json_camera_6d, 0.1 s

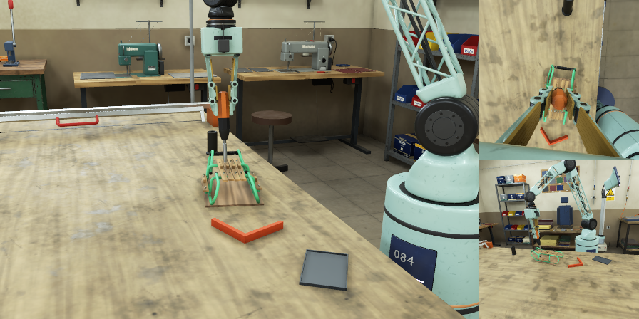R -51 -162 1535, 2 97 23, 99 -5 14, 33. Base. Camera 547, 1 -95 -30
{"arm": {"position": [-0.051, -0.162, 1.535], "rotation": [-0.146, -0.224, 0.964, 0.989, -0.050, 0.138], "gripper": 0.033}, "base": [0.000, 0.000, 0.000]}

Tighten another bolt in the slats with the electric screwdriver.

{"arm": {"position": [-0.054, -0.163, 1.548], "rotation": [-0.147, -0.185, 0.972, 0.989, -0.047, 0.141], "gripper": 0.000}, "base": [0.000, 0.000, 0.000]}
